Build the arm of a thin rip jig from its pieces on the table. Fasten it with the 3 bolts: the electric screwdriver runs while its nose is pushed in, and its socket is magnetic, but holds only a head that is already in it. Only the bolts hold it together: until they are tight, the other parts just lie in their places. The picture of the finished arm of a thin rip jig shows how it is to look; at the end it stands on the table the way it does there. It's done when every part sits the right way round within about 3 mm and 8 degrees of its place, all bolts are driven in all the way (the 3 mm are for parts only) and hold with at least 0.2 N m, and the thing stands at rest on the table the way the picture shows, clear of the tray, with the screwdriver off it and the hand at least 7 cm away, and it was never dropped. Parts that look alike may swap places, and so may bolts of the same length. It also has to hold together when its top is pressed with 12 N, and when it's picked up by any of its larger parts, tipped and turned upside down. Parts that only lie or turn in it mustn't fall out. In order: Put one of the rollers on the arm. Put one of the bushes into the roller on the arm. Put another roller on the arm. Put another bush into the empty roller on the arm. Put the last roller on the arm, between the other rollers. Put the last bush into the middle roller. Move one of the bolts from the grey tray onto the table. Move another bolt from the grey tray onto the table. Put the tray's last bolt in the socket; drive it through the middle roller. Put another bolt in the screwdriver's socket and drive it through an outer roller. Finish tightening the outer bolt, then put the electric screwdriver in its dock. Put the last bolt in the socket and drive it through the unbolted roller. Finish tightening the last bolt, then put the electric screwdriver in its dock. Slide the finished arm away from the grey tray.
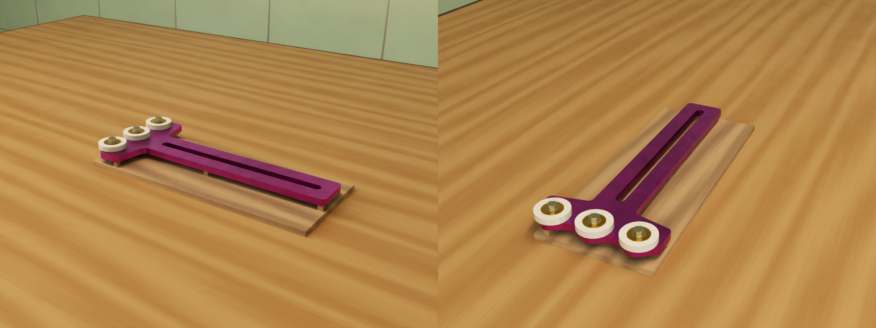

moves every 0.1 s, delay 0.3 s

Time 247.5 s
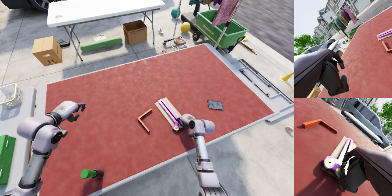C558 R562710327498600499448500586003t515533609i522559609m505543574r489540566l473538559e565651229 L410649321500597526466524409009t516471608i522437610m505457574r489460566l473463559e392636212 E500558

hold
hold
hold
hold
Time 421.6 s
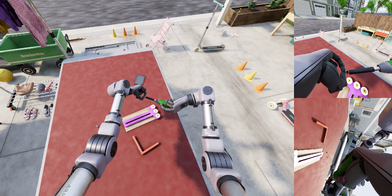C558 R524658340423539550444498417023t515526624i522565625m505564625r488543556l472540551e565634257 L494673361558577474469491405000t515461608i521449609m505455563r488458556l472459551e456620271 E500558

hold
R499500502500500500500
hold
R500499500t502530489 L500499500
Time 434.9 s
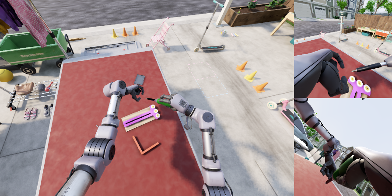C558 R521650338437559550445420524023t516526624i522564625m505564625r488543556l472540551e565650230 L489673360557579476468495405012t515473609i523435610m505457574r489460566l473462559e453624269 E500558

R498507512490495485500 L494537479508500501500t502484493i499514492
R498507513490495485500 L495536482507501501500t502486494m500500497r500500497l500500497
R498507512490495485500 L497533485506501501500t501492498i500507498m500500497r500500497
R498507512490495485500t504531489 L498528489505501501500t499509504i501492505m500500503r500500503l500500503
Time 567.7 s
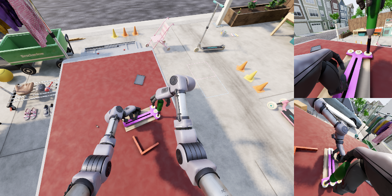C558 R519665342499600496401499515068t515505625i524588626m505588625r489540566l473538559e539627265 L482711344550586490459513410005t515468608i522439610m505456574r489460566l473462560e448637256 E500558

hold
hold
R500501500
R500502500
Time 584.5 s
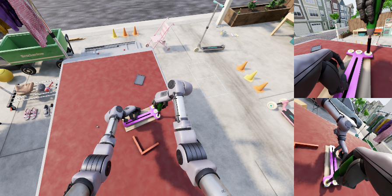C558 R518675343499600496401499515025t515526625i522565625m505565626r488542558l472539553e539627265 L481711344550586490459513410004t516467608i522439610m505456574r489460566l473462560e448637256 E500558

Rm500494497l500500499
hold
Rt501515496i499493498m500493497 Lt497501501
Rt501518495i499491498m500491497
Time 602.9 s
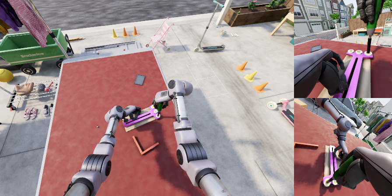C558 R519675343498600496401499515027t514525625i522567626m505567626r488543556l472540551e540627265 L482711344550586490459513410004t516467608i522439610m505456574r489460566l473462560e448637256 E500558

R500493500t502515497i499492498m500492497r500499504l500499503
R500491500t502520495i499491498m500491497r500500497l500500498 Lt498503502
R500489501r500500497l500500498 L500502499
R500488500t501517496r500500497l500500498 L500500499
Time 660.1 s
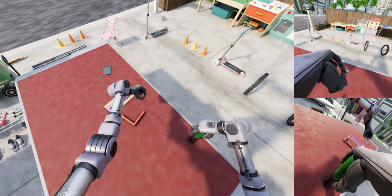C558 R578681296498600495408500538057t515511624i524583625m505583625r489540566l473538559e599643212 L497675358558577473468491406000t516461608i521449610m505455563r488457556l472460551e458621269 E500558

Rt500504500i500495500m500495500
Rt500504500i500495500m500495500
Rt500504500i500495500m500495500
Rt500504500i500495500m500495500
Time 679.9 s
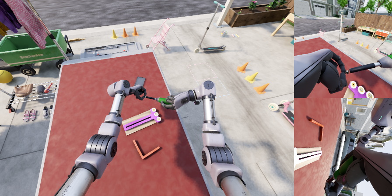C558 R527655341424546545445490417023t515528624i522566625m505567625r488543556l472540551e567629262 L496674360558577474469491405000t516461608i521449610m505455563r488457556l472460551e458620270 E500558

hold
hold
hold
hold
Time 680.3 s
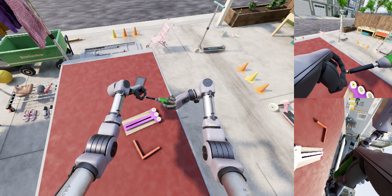C558 R528657342421544543449493414023t515528624i522566625m505567625r488543556l472540551e567626265 L496674360558577474469491405000t516461608i521449610m505455563r488457556l472460551e458620270 E500558

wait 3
Rt504531487
R500500500
hold
R499500501t503530488
hold
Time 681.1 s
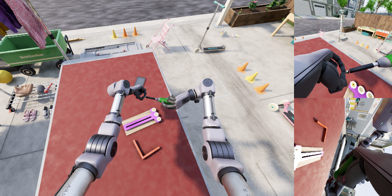C558 R528657342421544543449493414023t515529624i522566625m505567625r488543556l472540551e567626265 L496674360558577474469491405000t516461608i521449610m505455563r488457556l472460551e458620270 E500558

R499500501
R499500501
R499500501
R499500501
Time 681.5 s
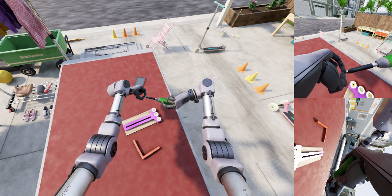C558 R528657342421544543449493414023t516529624i522566625m505567625r488543556l472540551e567626265 L496673360558577474469491405000t516461608i521449610m505455563r488457556l472460551e458620270 E500558

R500499500 L500499500
hold
hold
hold
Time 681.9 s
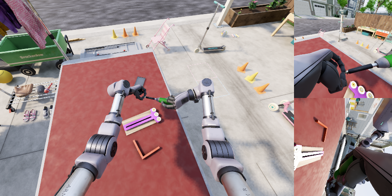C558 R528658342421544543449493414023t516529624i522566625m505567625r488543556l472540551e567626266 L496673360558577474469491405000t515461608i521449610m505455563r488457556l472460551e458620270 E500558

Rt502530488
hold
hold
hold
hold
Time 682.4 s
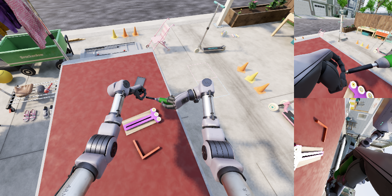C558 R528657342421544543449493414023t516529624i522566625m505567625r488543556l472540551e567626265 L496673360558577474469491405000t515461608i521449610m505455563r488457556l472460551e458620270 E500558

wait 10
R499498501
R498497501500499500500
R497497500500500500500
R497497500499501500500
R496495499496503499500 L500500500
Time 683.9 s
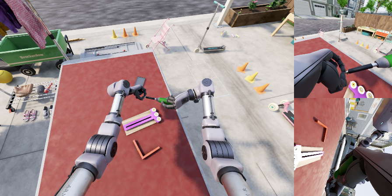C558 R527657342421544543449493414023t515529624i522566625m505567625r488543556l472540551e567626265 L496673360558577474469491405000t515461608i521449610m505455563r488457556l472460551e458620270 E500558

R493491498492507498500
R491489497490510497500
R491489497488511497500
R492490498487512498500
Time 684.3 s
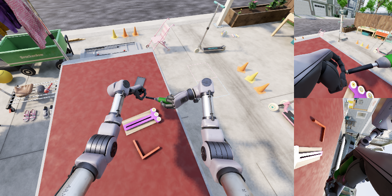C558 R526655342423547543447490416023t515529624i522566625m505567625r488543556l472540551e566627265 L496673360558577474469491405000t515461608i521449609m505455563r488457556l472460551e458620270 E500558

R493492499488511500500
R496495499488510504500
R499497499488510507500
R501499499488510508500
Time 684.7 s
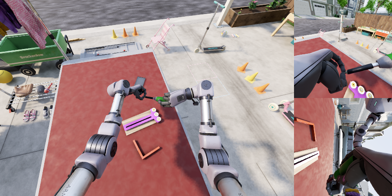C558 R522652341433559545433478430023t515529624i522566625m505567625r488543556l472540551e564632260 L496673360558577473469491405000t515461608i521449609m505455563r488457556l472460551e458620270 E500558

R501499500488510509500
R501500500488511509500
R501499500488511509500
R501499500489510509500 Lt502491495
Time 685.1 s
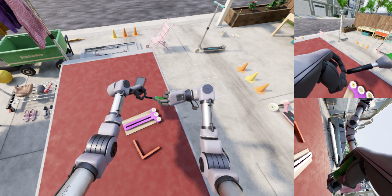C558 R521651340434561544426459446023t515529624i522566625m505567625r488543556l472540551e565635256 L496673360558577473469491405000t516461608i521449610m505455563r488457556l472460551e458620270 E500558

R501499500489510509500 Lt502493496i500507495
R501499500488510509500 Lt502492496
R501499500488510509500 Lt502491495i499508494
R501499500489511509500
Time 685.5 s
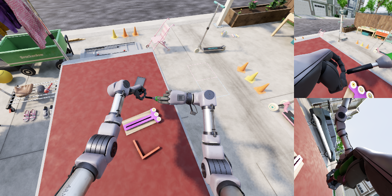C558 R521651341433560544426441467023t515529624i522566625m505567625r488543556l472540551e567638251 L496673360558577474469491405000t516461608i521449610m505455563r488457556l472460551e458620270 E500558

R501499500489511509500
R501499499488510509500t504530488
R500499500488510509500
R500499500489510508500
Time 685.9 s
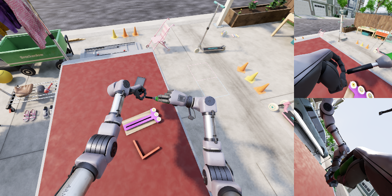C558 R521651341432558544432427491023t515528624i522566625m505567625r488543556l472540551e569642245 L496673360558577474469491405000t516461608i521449610m505455563r488457556l472460551e458620270 E500558

R500500500490509507500
R500500500492507506500
R500500500495505504500
R501499501498503502500
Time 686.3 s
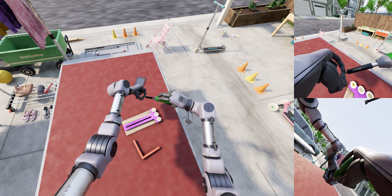C558 R521651340430557543442419515023t515528624i522566625m505567625r488543556l472540551e568645239 L496673360558577473469491405000t515461608i521449609m505455563r488457556l472460551e458620270 E500558

R501499500
hold
hold
hold
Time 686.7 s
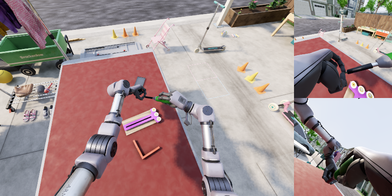C558 R521651341430557544448418524023t515528624i522566625m505567625r488543556l472540551e567647236 L496673360558577474469491405000t515461608i521449609m505455563r488457556l472460551e458620270 E500558

hold
hold
hold
hold
Rt505531487
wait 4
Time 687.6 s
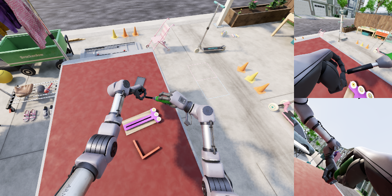C558 R521651340430557544448418523023t515528624i522566625m505567625r488543556l472540551e567647236 L496673360558577474469491405000t515461608i521449609m505455563r488457556l472460551e458620270 E500558

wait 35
L500501500t502493496i499507495
Lt501497499i500503499
Lt500501500i500499500
hold
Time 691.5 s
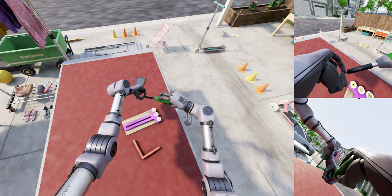C558 R521651340430557544448418523023t515528624i522566625m505567625r488543556l472540551e567647236 L496673360558577474469491405000t515461608i521449609m505455563r488457556l472460551e458620270 E500558

Lt500501500i500499500
Lt500501500i500499500
Lt500503500i500497500
Lt500507500i501492500m500501503r500501502l500501502
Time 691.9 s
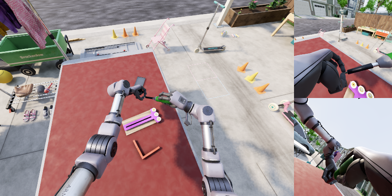C558 R521651340430557544448418523023t516528624i522566625m505567625r488543556l472540551e567647236 L496674360558577474469491405000t515462608i521448610m505455563r488457556l472460551e458620270 E500558

Lt500510501i501489500m500501507r500501505l501502505
Lt500509500i501490500m500502507r500503506l501502506
Rt503531487 Lt500504500m500500506r500502506l500501505
Lm500500505r500501505l500501503
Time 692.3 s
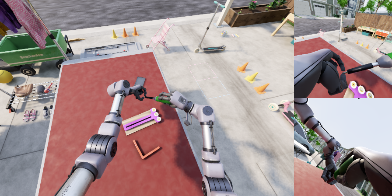C558 R521651340430557544448418523023t516528624i522566625m505567625r488543556l472540551e567647236 L496674360558577474469491405003t515467608i522443610m505456565r488458557l472460552e458620270 E500558

hold
Ll500500501
Ll500500501
hold
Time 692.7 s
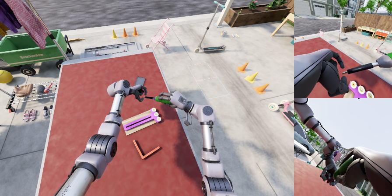C558 R521651340430557544448418523023t516528624i522566625m505567625r488543556l472540551e567647236 L496674360558577474469491405012t515473609i523435610m505457573r489460565l473462558e458620270 E500558

hold
hold
Lr500500501
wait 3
R501499500 L499499501
R501498499 L498497502
R503497498t502531487 L496494502
R504496498 L494492502
R505496497499500499500 L492494501501500500500
R505496498498500498500t504531488 L490498498502500500500
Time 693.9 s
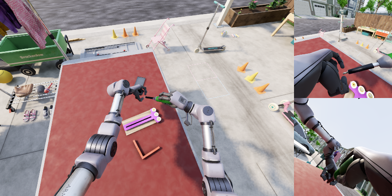C558 R522650340430557544448418523023t516528624i522566625m505567625r488543556l472540551e568647236 L496673360558577474469491405012t515473609i523435610m505457574r489460566l473462560e458620271 E500558

R504497499497499496500 L489505491503500501500
R502499501496498493500 L489511486504500501500
R500501504495498491500 L490519481505501501500t500496500i499504500
R498504507494497489500 L491527476506501501500t501498499i500502499
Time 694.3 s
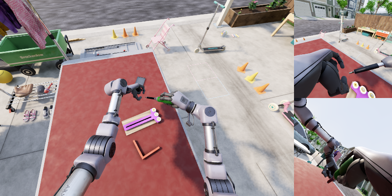C558 R524649339431558543447419525023t514528624i522565625m505567625r488543556l472540551e569647235 L492671360558578475469493405012t515473609i523435610m505457574r489460566l473462560e456622269 E500558

R496506509492497487500 L492534471507500501500t501492497i499507497m500500498r500500498l500500498
R495508510491497485500 L493536470508500501500t502486494i499513493m500500497r500500497
R494508511492497484500 L493536472507501501500t502483492i499515491m500500497r500500497l500500497
R493509511492497485500 L494534476506501501500t501487494i499511494m500500497r500500497
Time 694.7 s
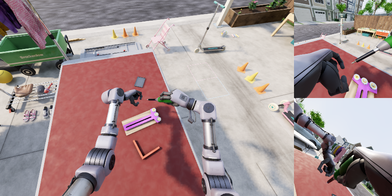C558 R524651340438570536436429528023t515528624i522565625m505567625r488543556l472540551e567646239 L487679352556581481468499405009t515471608i522437609m505457574r489460566l473462560e455634258 E500558

R494509511491497485500 L495530481505500501500t499509505i501492506m500500503r500500502l500500502
R494509511491496484500 L496527483504500501500r500500503
R494509511492497485500 L497521489503500500500
R494510510493497487500 L498515494
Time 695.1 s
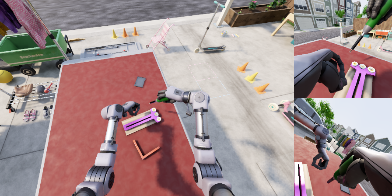C558 R522656344454586523421449533023t515528624i522565625m505567625r488543556l472540551e558641249 L484694340554583489467509406000t517458603i522448604m505456570r489460563l473462557e453644244 E500558

R495511507494498490500 L499510497
R497511505496499492500 L501506499500500500500
R498510504497499494500 L501503500
R499508503
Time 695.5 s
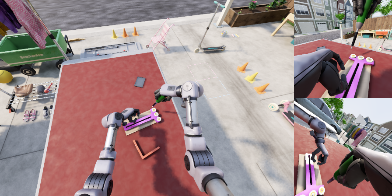C558 R520661348473596509410472534023t515528624i522565625m505567625r488543556l472540551e549633260 L483704335554584493467513406004t516468608i522440609m505457574r489460566l473462559e452647239 E500558

R500506502500499499500
R500504500
R500501500t505531487
hold
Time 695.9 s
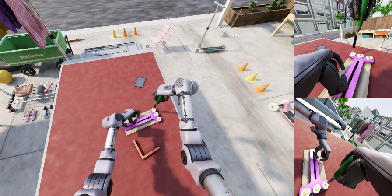C558 R519666350481598504408481534023t515528624i522565625m505567625r488543556l472540551e546629263 L483706335554584493468513406005t516468608i522440609m505456574r489460566l473462559e452647239 E500558

R500499501
hold
hold
hold
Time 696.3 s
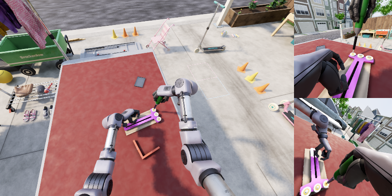C558 R519668350482598503407482533023t515528624i522565625m505567625r488543556l472540551e546629264 L483706335554584493467513406005t516468608i522440609m505456574r489460566l473462559e452647239 E500558

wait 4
Rt503531488
hold
hold
hold
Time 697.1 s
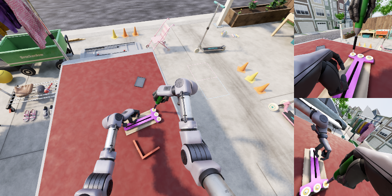C558 R519668350482598504407481533023t516528624i522565625m505567625r488543556l472540551e546629264 L483706335554584493467513406005t516468608i522440609m505456574r489460566l473462559e452647239 E500558

hold
hold
hold
hold
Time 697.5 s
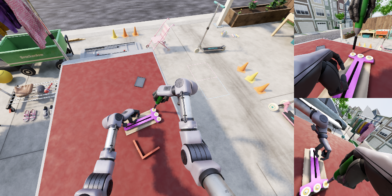C558 R519668350482598504407481533023t515528624i522565625m505567625r488543556l472540551e546629264 L483706335554584493467513406005t516468608i522440609m505456574r489460566l473462559e452647239 E500558

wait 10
R500500500
R500501500
R500503500
R500503501501501500500
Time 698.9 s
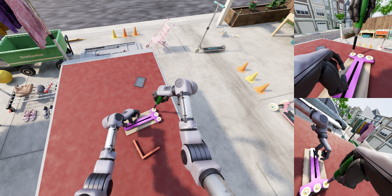C558 R519668350482598504407481533023t515528624i522565625m505567625r488543556l472540551e546629264 L483706335554584493467513406005t516468608i522440609m505456574r489460566l473462559e452647239 E500558

R500503501
R500502500
R500502500
hold
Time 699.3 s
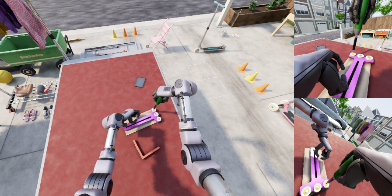C558 R519669350482598504408481533023t515528624i522565625m505567625r488543556l472540551e546629263 L483706335554584493467513406005t516468608i522440609m505456574r489460566l473462559e452647239 E500558

R500501500
hold
hold
R501500500
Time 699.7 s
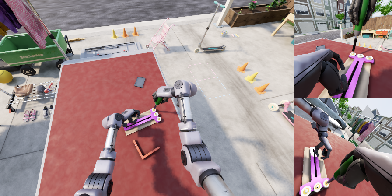C558 R519670350482598504408481534023t515528624i522565625m505567625r488543556l472540551e546629263 L483706335554584493467513406005t516468608i522440609m505456574r489460566l473462559e452647239 E500558

hold
R500499500
Rt504531487
hold
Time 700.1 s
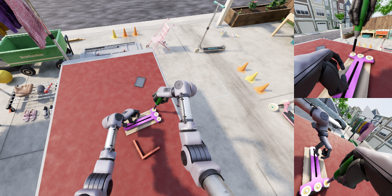C558 R519671350482598505408481534023t515528624i522565625m505567625r488543556l472540551e546629263 L483706335554584493467513406005t516468608i522440609m505456574r489460566l473462559e452647239 E500558

hold
hold
hold
hold
hold
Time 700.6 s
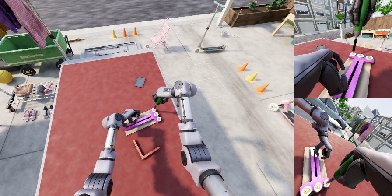C558 R519671350482598505408481534023t515528624i522565625m505567625r488543556l472540551e546629263 L483706335554584493467513406005t516468608i522440609m505456574r489460566l473462559e452647239 E500558

R501499500
R502499500
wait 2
R501499500
hold
